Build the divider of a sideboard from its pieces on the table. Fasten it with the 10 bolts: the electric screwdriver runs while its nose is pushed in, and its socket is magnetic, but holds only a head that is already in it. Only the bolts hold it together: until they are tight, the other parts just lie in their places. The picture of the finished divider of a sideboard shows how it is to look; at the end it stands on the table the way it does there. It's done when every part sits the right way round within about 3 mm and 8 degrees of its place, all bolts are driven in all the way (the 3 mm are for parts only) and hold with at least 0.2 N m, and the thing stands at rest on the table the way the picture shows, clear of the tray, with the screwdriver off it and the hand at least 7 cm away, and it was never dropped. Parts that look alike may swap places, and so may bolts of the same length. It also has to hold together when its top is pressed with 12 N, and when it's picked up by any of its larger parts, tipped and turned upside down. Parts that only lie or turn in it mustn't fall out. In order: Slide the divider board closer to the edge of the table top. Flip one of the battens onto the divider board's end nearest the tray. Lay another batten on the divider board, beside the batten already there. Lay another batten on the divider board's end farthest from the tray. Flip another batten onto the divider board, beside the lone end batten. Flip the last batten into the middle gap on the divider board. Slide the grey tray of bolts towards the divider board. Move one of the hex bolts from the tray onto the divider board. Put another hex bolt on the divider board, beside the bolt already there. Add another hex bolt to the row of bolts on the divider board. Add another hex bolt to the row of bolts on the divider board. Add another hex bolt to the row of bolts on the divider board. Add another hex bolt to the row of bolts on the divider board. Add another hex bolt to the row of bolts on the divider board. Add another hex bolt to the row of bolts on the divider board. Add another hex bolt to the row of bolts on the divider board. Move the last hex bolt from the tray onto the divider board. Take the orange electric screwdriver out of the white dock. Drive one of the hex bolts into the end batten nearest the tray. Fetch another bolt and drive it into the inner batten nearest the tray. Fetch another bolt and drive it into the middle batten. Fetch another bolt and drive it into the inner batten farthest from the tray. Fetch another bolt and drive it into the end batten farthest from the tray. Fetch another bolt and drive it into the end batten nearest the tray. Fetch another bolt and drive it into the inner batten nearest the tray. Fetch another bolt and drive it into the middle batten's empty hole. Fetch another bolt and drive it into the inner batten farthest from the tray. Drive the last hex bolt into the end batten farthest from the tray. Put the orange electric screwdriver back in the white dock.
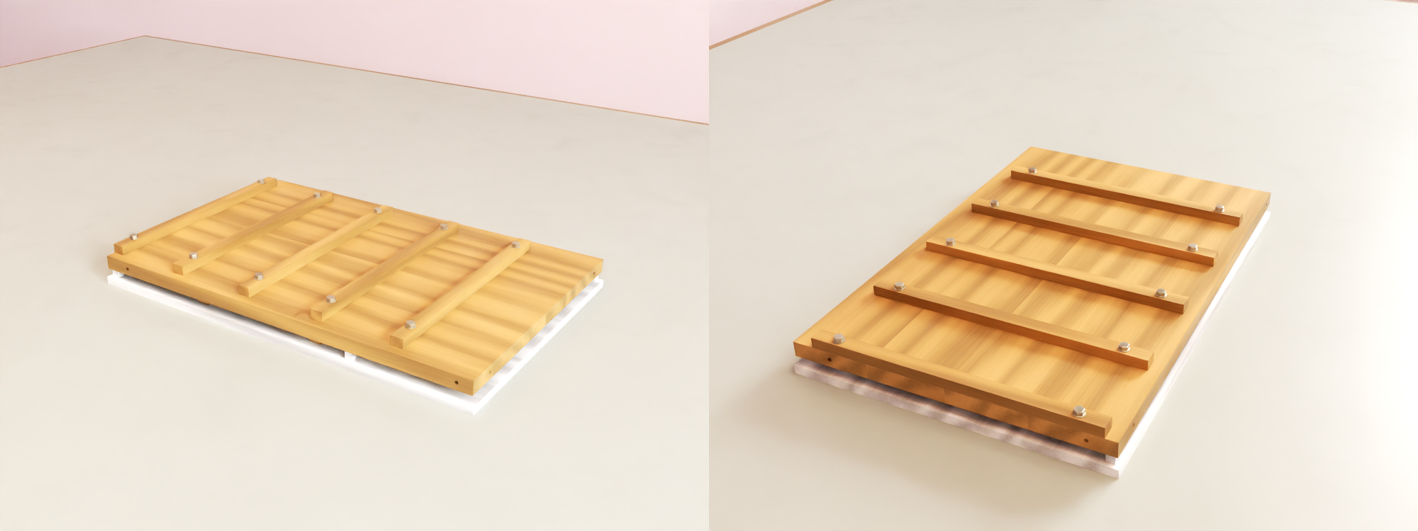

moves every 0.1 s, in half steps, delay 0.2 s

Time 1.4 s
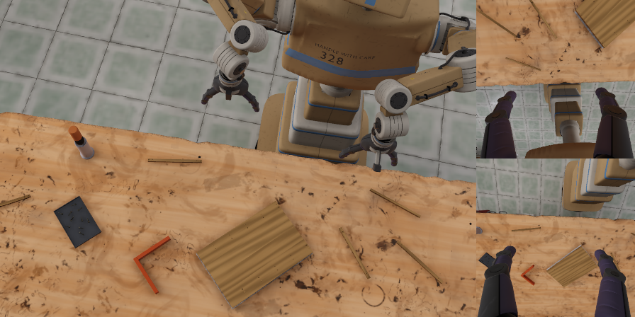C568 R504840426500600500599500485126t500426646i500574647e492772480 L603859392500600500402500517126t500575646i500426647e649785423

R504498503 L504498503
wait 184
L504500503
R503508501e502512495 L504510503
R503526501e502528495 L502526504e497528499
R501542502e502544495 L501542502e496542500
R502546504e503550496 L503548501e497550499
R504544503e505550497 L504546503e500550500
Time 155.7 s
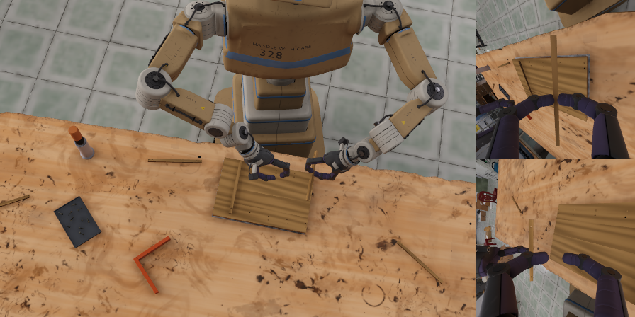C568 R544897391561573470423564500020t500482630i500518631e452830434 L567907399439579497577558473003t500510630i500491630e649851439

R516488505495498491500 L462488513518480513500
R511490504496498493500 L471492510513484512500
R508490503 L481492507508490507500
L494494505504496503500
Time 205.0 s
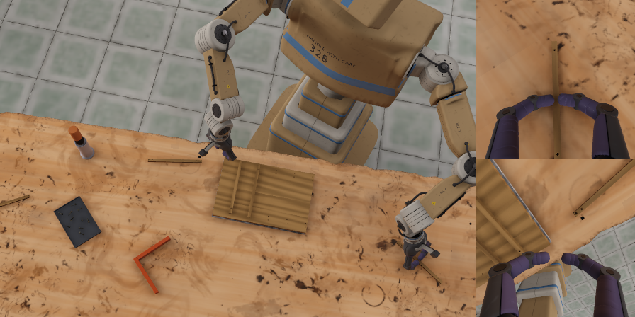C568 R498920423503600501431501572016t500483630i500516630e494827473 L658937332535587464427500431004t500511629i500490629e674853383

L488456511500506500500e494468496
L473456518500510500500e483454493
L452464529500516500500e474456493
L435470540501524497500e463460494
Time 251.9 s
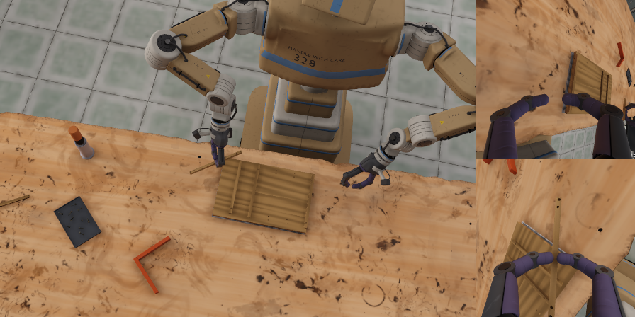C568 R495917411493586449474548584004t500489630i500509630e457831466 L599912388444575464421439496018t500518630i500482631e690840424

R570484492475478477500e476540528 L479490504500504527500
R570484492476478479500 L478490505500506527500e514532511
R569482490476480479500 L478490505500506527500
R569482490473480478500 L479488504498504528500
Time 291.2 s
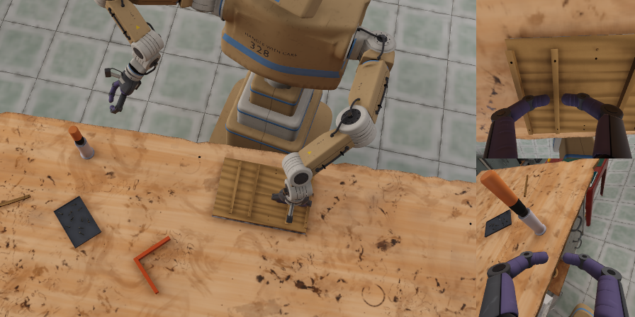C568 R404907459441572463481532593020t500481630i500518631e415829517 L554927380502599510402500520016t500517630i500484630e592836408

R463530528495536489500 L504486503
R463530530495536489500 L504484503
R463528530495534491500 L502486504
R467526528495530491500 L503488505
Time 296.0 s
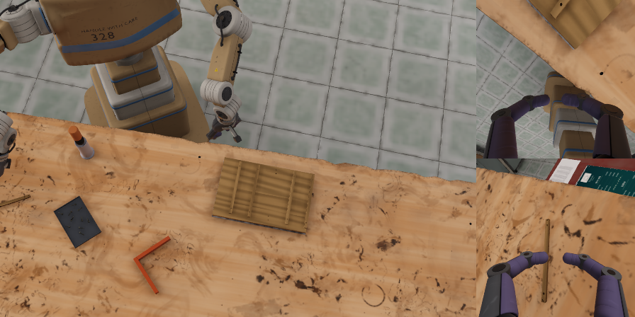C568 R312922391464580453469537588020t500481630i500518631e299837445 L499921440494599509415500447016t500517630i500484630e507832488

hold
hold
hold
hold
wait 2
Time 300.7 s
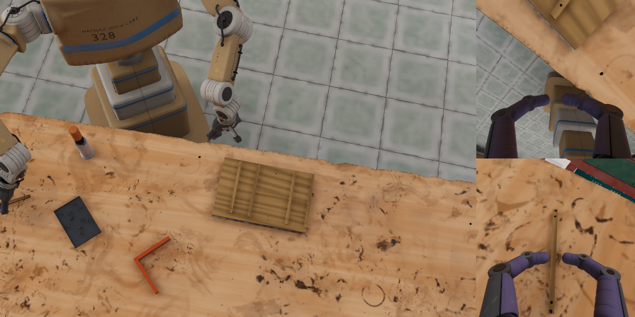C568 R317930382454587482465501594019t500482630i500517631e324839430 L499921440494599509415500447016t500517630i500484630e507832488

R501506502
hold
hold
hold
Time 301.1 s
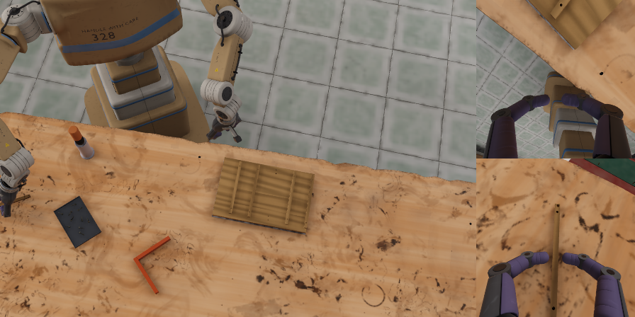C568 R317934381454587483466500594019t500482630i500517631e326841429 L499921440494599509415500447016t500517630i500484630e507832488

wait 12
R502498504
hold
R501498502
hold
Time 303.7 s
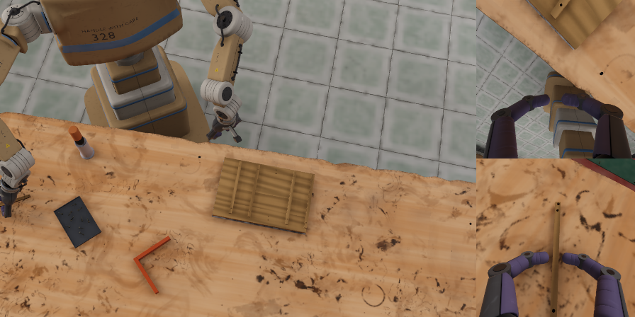C568 R317935381454587483465500594019t500482630i500517631e326842429 L499921440494599509415500447016t500517630i500484630e507832488

hold
R502496504
hold
hold
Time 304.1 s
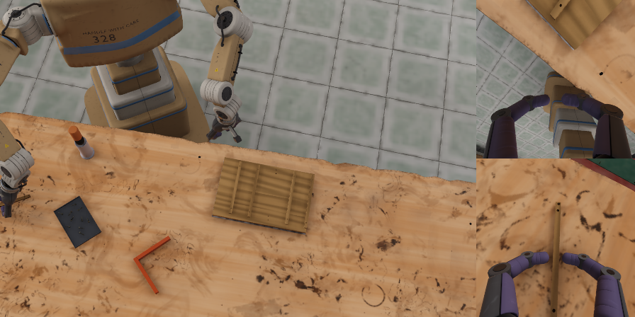C568 R317934381454587483465500594019t500482630i500517631e325844430 L499921440494599509415500447016t500517630i500484630e507833488

R501498502
hold
hold
R500498504
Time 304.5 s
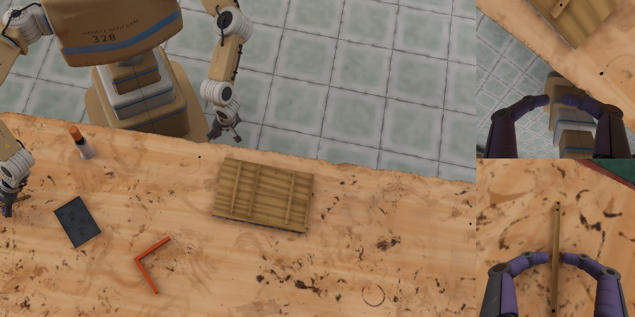C568 R317935381454587483465500594019t500482630i500517631e325844429 L499921440494599509415500447016t500517630i500484630e507833488

hold
hold
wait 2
Re496520500
hold
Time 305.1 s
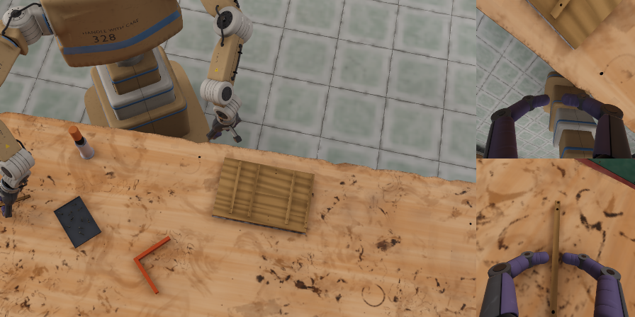C568 R317935381454587483465500594019t500482630i500517631e325844429 L499921440494599509415500447016t500517630i500484630e507833488

hold
R501496502
hold
hold
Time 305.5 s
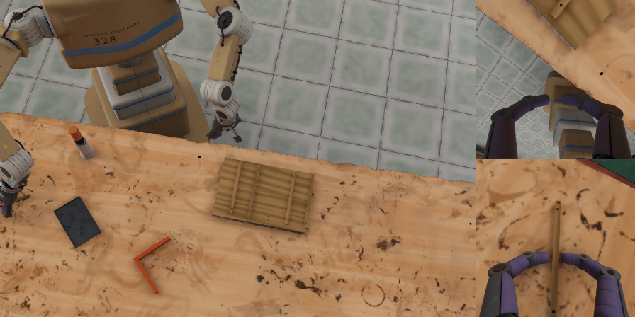C568 R317935381454587483465500594018t500482630i500517631e324846430 L499921440494599509415500447016t500517630i500484630e507834488

hold
R499498503
hold
R502498504
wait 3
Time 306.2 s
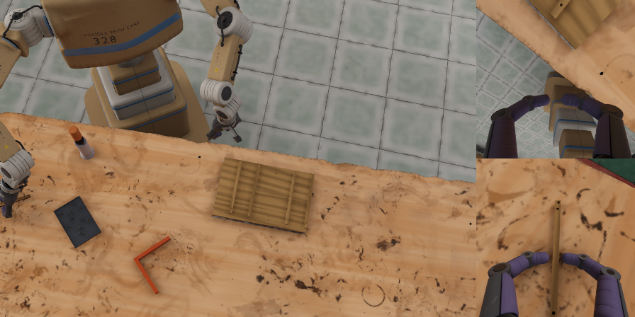C568 R317936381454587483466500594017t500483630i500517630e324847430 L499921440494599509415500447016t500517630i500484630e507834488

Rt500501500
Rt500502500i500498500
Rt500501500i500498499
Rt500502499i500495498
Rt500503499i500494498
Ri500495498
Rt500502499
Rt500502500i500498500
Ri500498500
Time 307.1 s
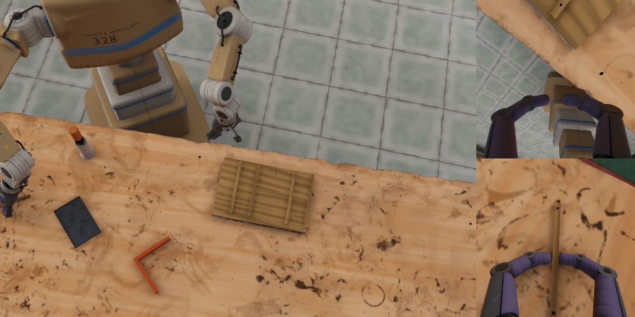C568 R317936381454587483465500594009t500486629i500511629e324847430 L499921440494599509415500447016t500517630i500484630e507834488

Rt500502500i500497500
Rt500502499
R499498503t500503499i500497499
Ri500497499
hold
Ri500496499
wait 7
Re487540502
hold
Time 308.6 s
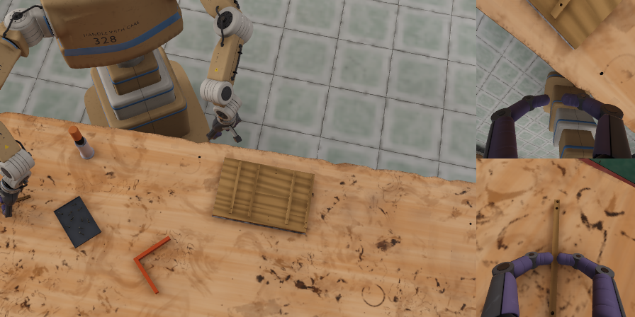C568 R317936381454587483465500594005t500488629i500509629e324847430 L499921440494599509415500447016t500517630i500484630e507834488

hold
Rt500503500
Ri500496498
hold
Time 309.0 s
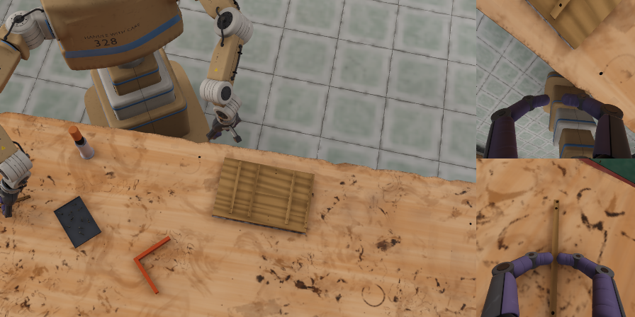C568 R317936381454587483465500594004t500488629i500509629e322851430 L499921440494599509415500447016t500517630i500484630e507835488

hold
R500500504
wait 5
R500496504 L497496504496500502500
R500492504 L495494503494498505500
R500482504e508484498 L490492503492498511500
R504468504t500503499i500495498 L486492503488498515500
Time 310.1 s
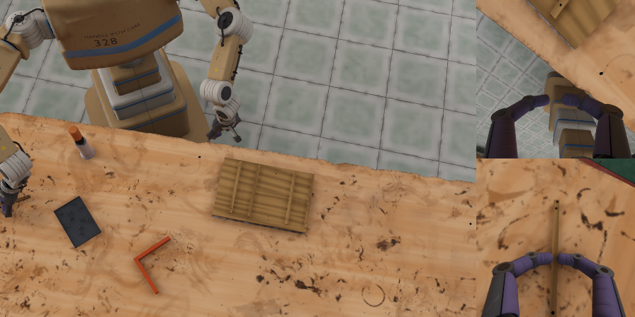C568 R317936381454587483465500594004t500488629i500509629e322851430 L499921440494599508415499447016t500517630i500484630e508835489

R510456506498496501500 L483490502483496520500
R514454511498490501500 L480492501482496522500t500501500i500499500
R523450511496482502500t500504498 L479488497480496523500
R533452512495474503500i500495497 L477486498478494522500
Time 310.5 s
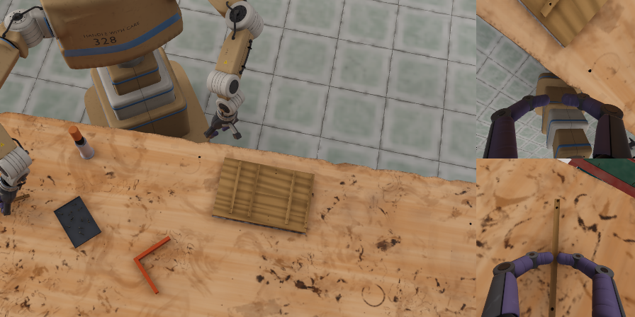C568 R318930382454587482464500593004t500488630i500509630e321846431 L496920440484599499417486446016t500517630i500484630e517834494

R543456514495468503500 L478488500479494524500
R549458518493464504500e504460512 L478488500479496524500
R553460516492464502500e511456512 L479486499480496523500
R553462516495464503500 L479484499480496523500
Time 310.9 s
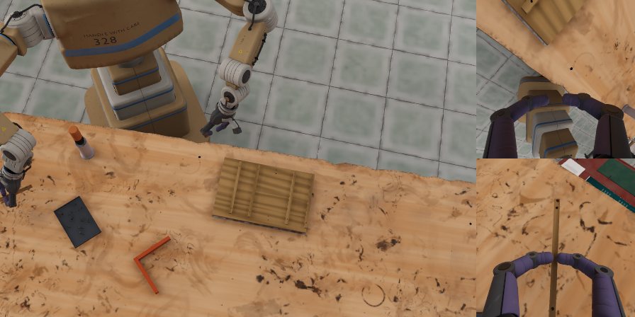C568 R325921384457585470447503585004t500489630i500509630e319837433 L490917438468593483424464446018t500518630i500483630e529838503

R552460514495466503500e514458511 L479484499480496523500
R552462514495464503500 L478488500480496523500
R547464514495464503500e504470512 L479488499480496522500
R547466514492464502500 L477488498480496523500t500501500i500499500
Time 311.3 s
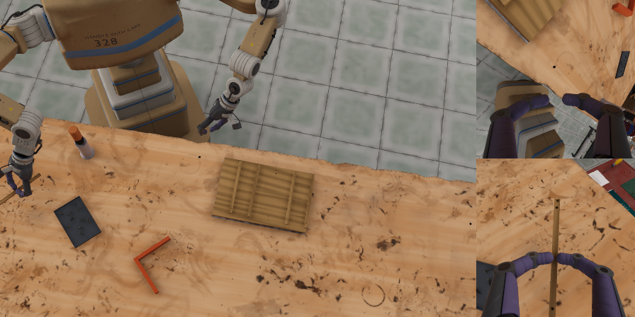C568 R337912386466582454426506567004t500489630i500509630e321828436 L485914437454583469433444451018t500518630i500483630e537845511

R547466514492462502500 L478486496479496524500
R547466514494462501500 L478488496479494524500
R548462516493464504500 L475488495479494524500
R548462516493464504500 L473488496479496524500
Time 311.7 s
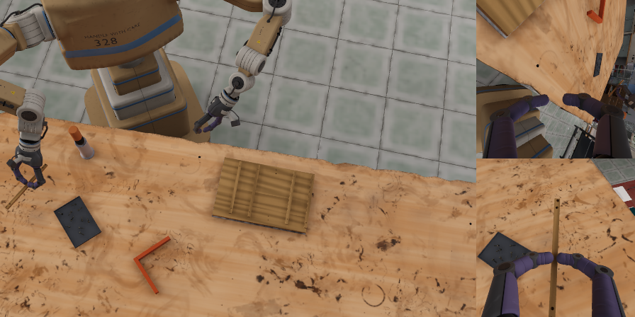C568 R348905388478579442410507544004t500489630i500509630e320822439 L480911435442569456445427459019t500518630i500482630e542853519

R548462516492462502500 L477488498480496522500
R546460515494464501500 L477490498480496522500
R548460516495464503500 L475490499479496524500
R550462515493462504500e487490513 L477488498479494524500
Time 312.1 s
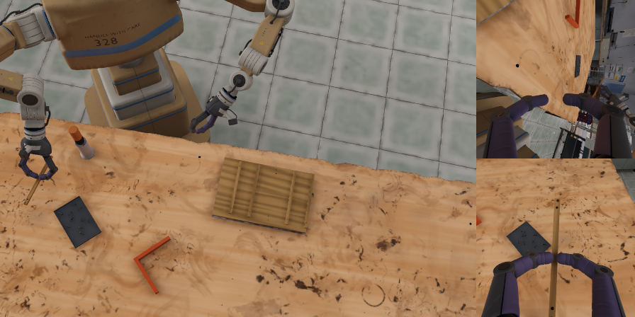C568 R359897391494575434402507517004t500489630i500509630e318819442 L474908434434551445460414469020t500519630i500482630e544861524

R547462514492462502500 L476488497480494523500
R546462515494464501500 L475488495480496522500
R546462515494464501500 L475488495478496522500
R548462516492462502500 L478490496479496524500
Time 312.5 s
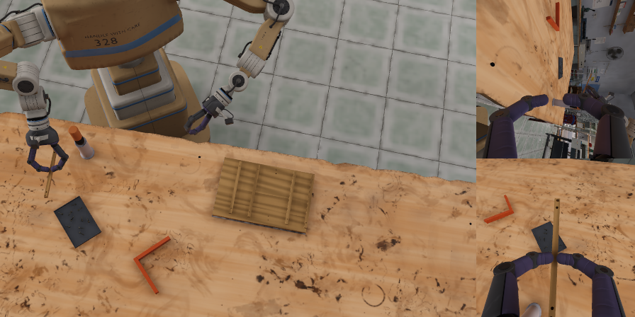C568 R370889394512571431401505488004t500489630i500509630e314817445 L469906432429530436476405481020t500519630i500482630e544870527

R544464516492466502500 L479490499481496521500
R533468512494472501500 L482490500484496517500
R524478508496480502500 L487494500488496513500
R516486505498488501500 L489496501493498508500
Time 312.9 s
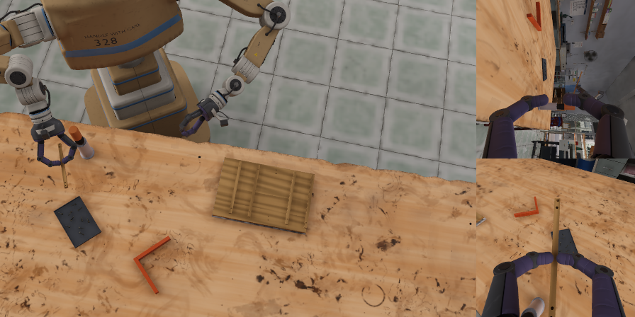C568 R381882397529568433407502463004t500489630i500509630e310818447 L464903431428509432492400495020t500519630i500482630e542879528

R508492503500494500500
R501496502
hold
hold
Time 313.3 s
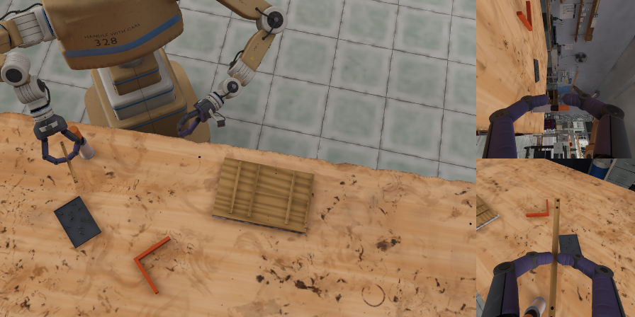C568 R385879398535567435412500453004t500489630i500509630e309819448 L462902431428501430499400500020t500519630i500482630e540883528

hold
B500501499
B502506492
L501496502 B505515479
B507524465
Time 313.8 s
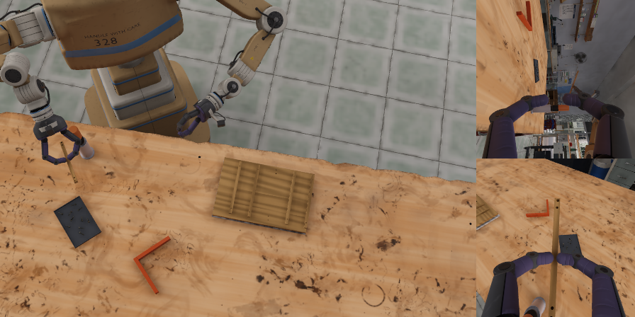C568 R385879398535567435412500453004t500489630i500509630e309819448 L462902431428501430499400500020t500519630i500482630e540883528

B510533453
B513540443
B516546434
B518549430
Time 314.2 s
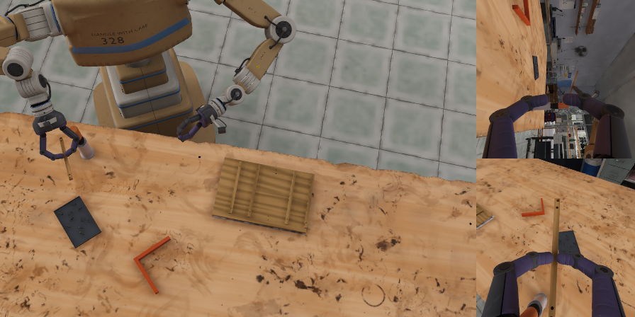C568 R382879402529567432408500462004t500489630i500509630e311819459 L462902427422501437499400501020t500519630i500482630e549883516

B519552426
B518551427
B516547431
B514543438
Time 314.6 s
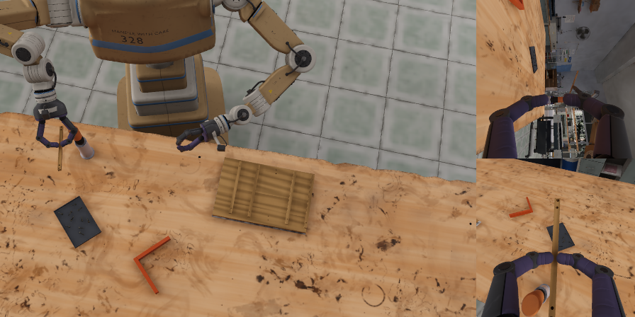C568 R378879410514567427402500482004t500489630i500509630e320819481 L461902418411501455499400501020t500519630i500482630e565883487

B512538447
B510530458
B507520471
B504511484
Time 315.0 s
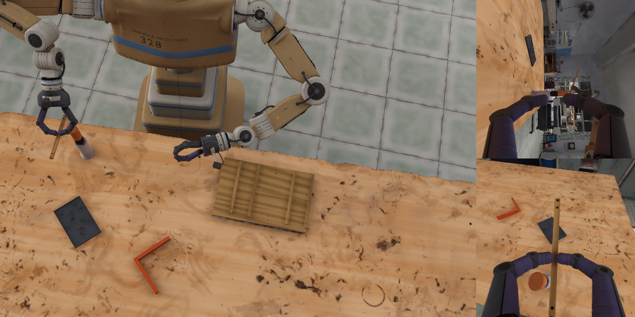C568 R375878420498567426400500502004t500489630i500509630e334819502 L458902410403500475499400501020t500519630i500482630e574883455

hold
hold
hold
hold
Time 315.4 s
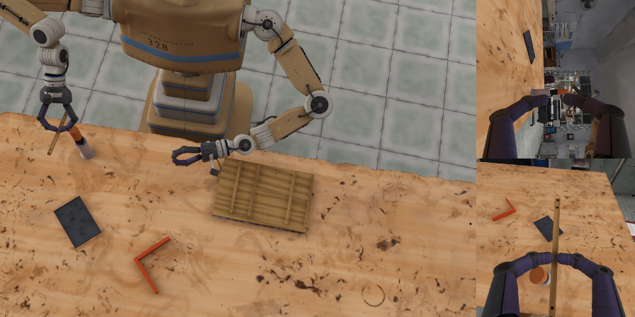C568 R375879422495567426400500507004t500489630i500509630e336819505 L457902409402501479499400501020t500519630i500482630e575883450

hold
hold
hold
hold
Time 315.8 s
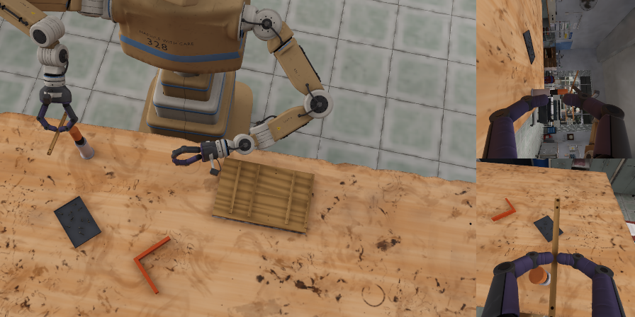C568 R375879422496567426400500506004t500489630i500509630e336819504 L457902409402501478499400501020t500519630i500482630e575883450

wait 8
R505496502498500496500
R513492503496498493500
R524488503494498488500
R538482503490496480500
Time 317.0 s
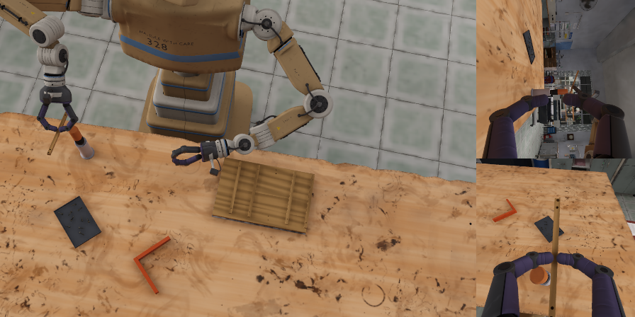C568 R375878422497567426400502506004t500489630i500509630e336819505 L457902409402501478499400501020t500519630i500482630e575883450

R548480502488494472500
R556480501488494468500
R555486499488492468500
R553492498490492467500
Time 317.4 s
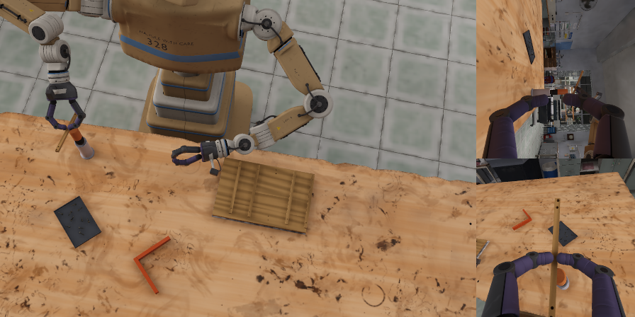C568 R384875421510561421402519502004t500489630i500509630e334822506 L457902409402501478499400501020t500519630i500482630e575883450

R554496500491490464500
R555496499494490465500
R556500496495490464500e490534494
R555504497495490464500
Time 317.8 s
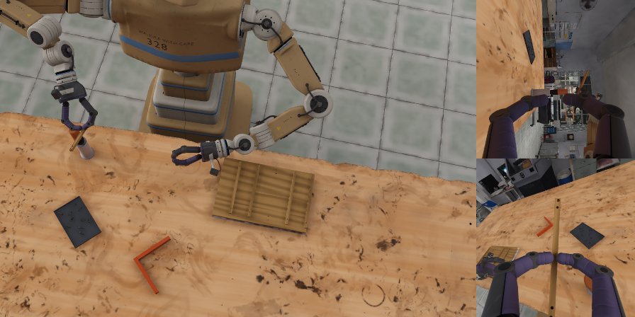C568 R397873421529550418410543495004t500489630i500509630e331828506 L457902409402501478499400501020t500519630i500482630e575883450

R555508497497488463500
R556508496498488465500
R555512497498488465500
R555516499500488464500
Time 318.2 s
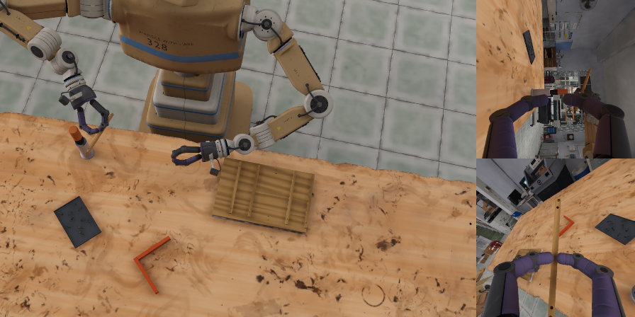C568 R411875419548537421427567487003t500489630i500509630e329838503 L457902409402501478499400501020t500519630i500482630e575883450

R554520500503490465500
R555524502504490464500e510548461
R555528499504488464500
R555532497504488464500
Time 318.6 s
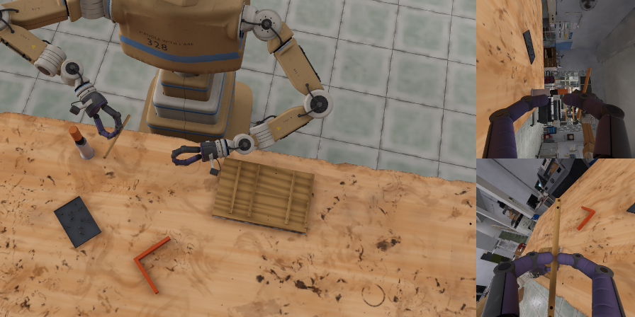C568 R421878418560526425445582484003t500489630i500509630e329845498 L457902409402501478499400501020t500519630i500482630e575883450

R557538493507490465500
R562542493510492466500
R563548497511492468500e544568449
R563554500512492467500
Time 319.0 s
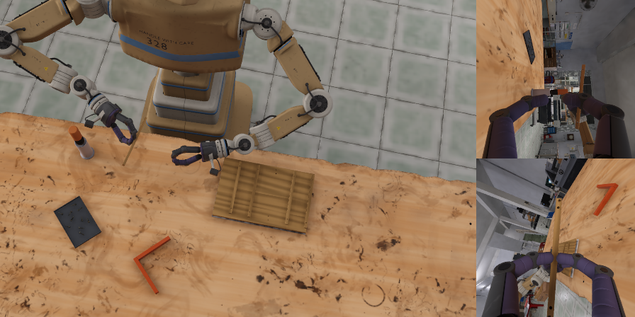C568 R434885417571512431470594486003t500489630i500509629e333858489 L457902409402501478499400501020t500519630i500482630e574883450

R558556500513494469500
R549548500512496476500
R537536502511496481500
R521520501507498487500
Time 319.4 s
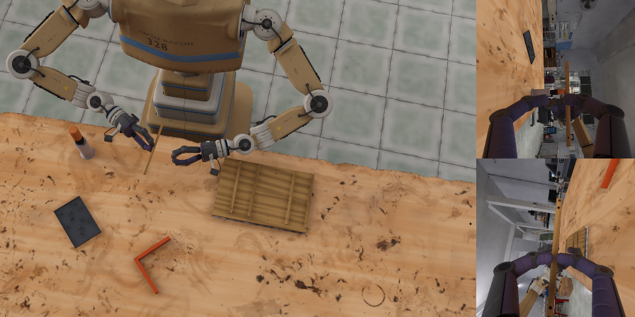C568 R447897416576502435493600494003t500489630i500509629e343873480 L457902409402501478499400501020t500519630i500482630e575883450

R508510503
hold
R499498503500500500500
hold
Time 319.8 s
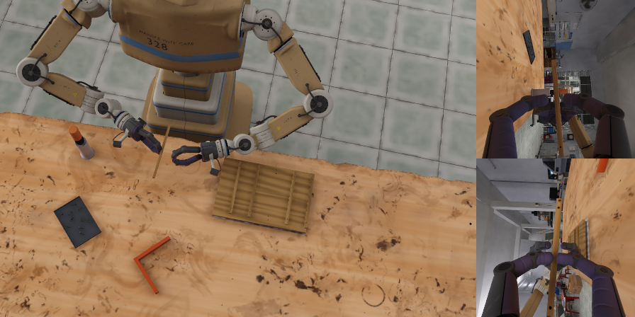C568 R451901416577499436500600499003t500489630i500509629e348880477 L457902409402501478499400501020t500519630i500482630e575883450

hold
hold
R501498502
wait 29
Ri500495498
hold
hold
hold
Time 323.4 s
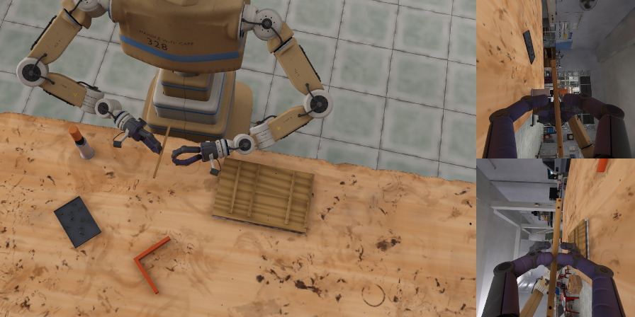C568 R451901416577499436500600499003t500489630i500509629e348880477 L457902409402501478499400501020t500519630i500482630e575883450

hold
hold
hold
Ri500495497
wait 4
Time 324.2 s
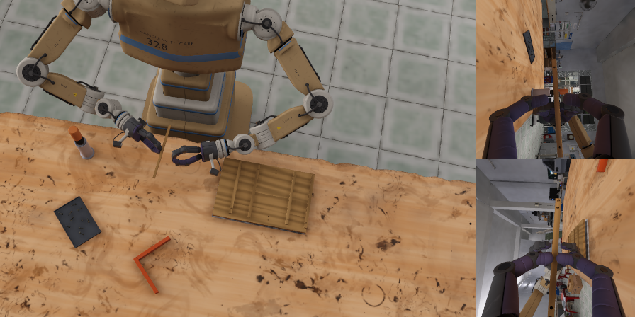C568 R451901416577499436500600499003t500489630i500509630e348880477 L457902409402501478499400501020t500519630i500482630e575883450

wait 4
L499496503500502500500
L496496502500506500500
L494498501500512500500
L490500503503520501500
L486500503503526501500
